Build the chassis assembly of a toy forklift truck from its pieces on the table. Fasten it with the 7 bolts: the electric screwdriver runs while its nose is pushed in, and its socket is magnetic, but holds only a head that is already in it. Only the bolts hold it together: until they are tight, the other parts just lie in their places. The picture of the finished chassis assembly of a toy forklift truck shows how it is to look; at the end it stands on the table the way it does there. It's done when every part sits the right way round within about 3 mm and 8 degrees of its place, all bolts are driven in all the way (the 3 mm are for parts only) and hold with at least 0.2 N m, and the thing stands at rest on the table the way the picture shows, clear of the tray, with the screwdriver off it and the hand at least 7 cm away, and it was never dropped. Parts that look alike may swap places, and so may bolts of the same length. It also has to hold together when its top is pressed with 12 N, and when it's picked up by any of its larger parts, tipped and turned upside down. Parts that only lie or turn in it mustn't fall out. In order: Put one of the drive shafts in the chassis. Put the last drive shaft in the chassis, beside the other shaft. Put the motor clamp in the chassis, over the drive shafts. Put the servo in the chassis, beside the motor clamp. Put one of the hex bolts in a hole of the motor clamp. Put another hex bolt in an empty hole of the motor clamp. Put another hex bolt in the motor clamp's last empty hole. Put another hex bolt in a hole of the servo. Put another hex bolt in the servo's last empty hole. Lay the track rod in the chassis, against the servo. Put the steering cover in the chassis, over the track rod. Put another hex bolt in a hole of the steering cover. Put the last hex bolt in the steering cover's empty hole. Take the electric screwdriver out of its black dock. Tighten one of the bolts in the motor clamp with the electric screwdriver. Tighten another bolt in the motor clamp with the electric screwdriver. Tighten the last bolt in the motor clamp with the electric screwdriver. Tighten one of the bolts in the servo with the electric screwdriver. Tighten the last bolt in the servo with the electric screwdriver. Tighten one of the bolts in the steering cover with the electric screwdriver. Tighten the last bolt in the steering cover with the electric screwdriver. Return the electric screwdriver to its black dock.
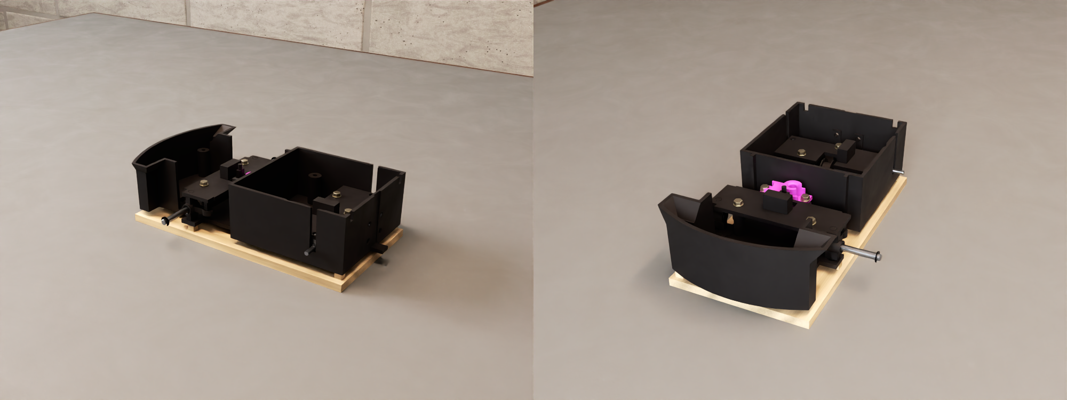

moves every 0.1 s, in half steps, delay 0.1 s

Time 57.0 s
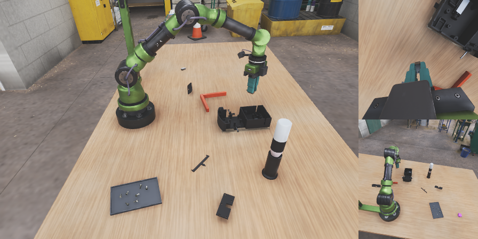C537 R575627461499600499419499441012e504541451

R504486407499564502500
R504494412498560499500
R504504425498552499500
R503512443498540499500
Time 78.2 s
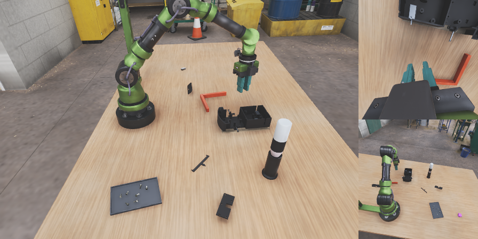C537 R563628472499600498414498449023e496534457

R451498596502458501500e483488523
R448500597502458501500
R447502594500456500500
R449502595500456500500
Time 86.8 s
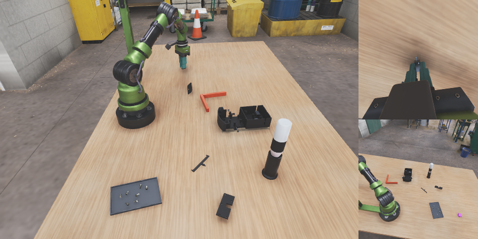C537 R500641570500600499552499414012e486549501

R554476438500526500500
R560476426500532500500
R564480419499534502500
R563484416500536500500
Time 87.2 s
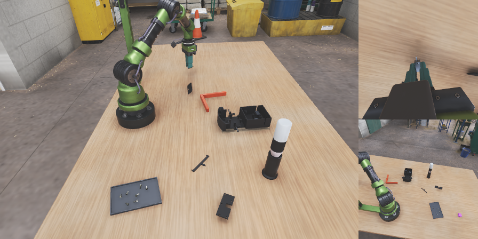C537 R511636556500600499533499406012e489542490

R564486414500536500500e514474444
R564486414500536500500
R560488417498538499500
R557488419498538499500
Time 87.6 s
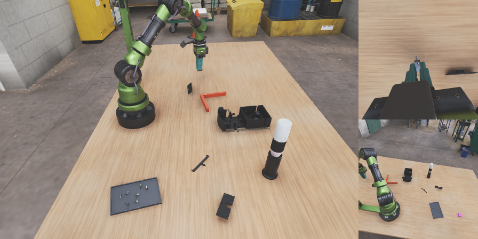C537 R525633538500600500506500400012e491536479

R558488417500538500500
R558488413500540500500
R559490411500540500500
R557490410500540500500
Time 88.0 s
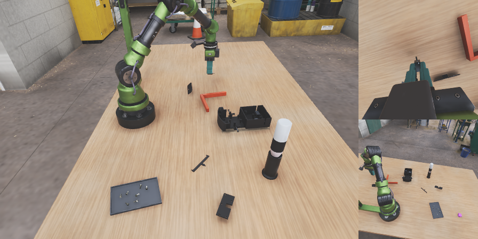C537 R536631522500600500481500402012e491534472

R554490407499540502500
R552490403498540499500
R551490400498540499500
R548492401500542500500
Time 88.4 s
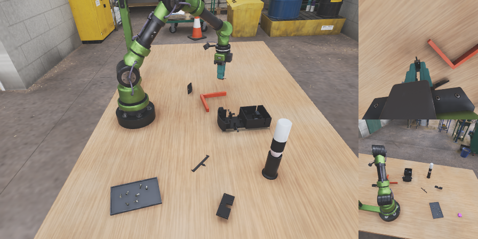C537 R548629502500600499453499412012e492532464

R547492403500540500500
R546494405498540499500e513506464
R546494405500540500500
R545490404500538500500
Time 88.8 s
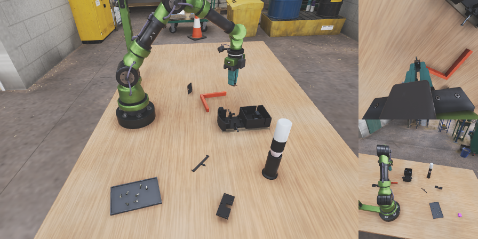C537 R558627481500600499428499430012e494532457

R544492405500538500500
R540500404498538499500
R538502400498536499500
R533498400500536500500
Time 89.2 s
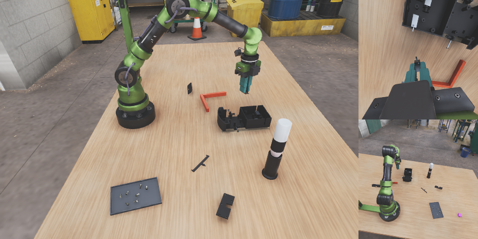C537 R567626460499600499411499454012e498535450

R531498399501534498500
R528504397501534498500
R523508406500530500500
R520510420498526499500
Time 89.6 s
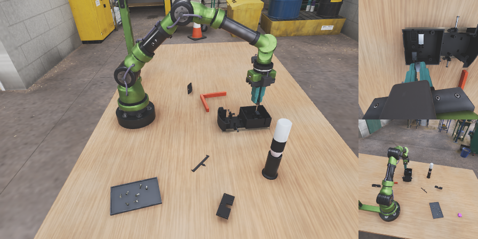C537 R574626438500600500402500478012e502540443

R514514448498518499500
R507518474
R502514492500502500500
hold
